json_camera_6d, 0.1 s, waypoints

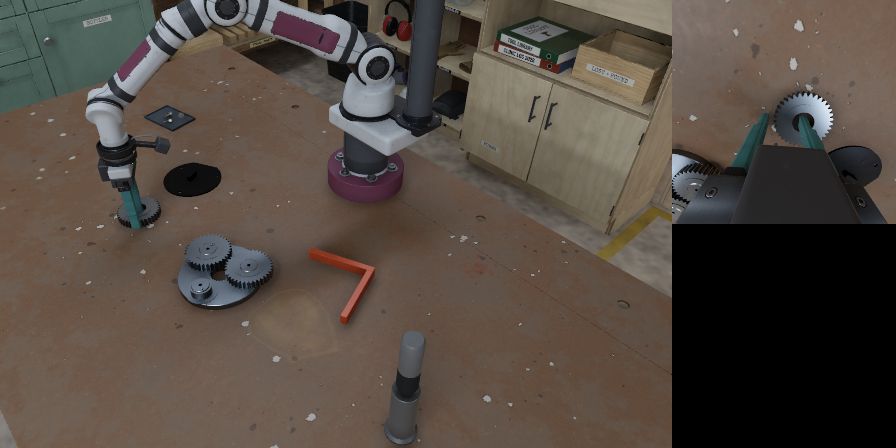R -407 -19 1156, 0 76 65, -19 -64 75, 44. Camera 758, 0 -76 -65
{"arm": {"position": [-0.407, -0.019, 1.156], "rotation": [-0.981, 0.124, -0.149, -0.193, -0.635, 0.748], "gripper": 0.044}}

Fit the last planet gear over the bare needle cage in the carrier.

{"arm": {"position": [-0.407, -0.020, 1.156], "rotation": [-0.981, 0.128, -0.147, -0.195, -0.636, 0.746], "gripper": 0.000}}
